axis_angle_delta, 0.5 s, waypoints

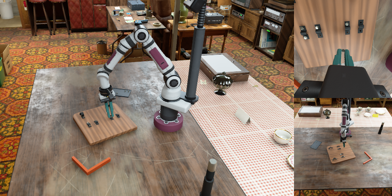R 213 -253 87, -4 11 -99, -79 60 10, 8. Camera 1142 506 932, -74 -42 -52, -51 86 3

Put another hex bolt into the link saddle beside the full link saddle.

position: 4.2 -5.9 -3.0; rotation: -0.84 0.27 0.47 23.7; gripper: 0.0
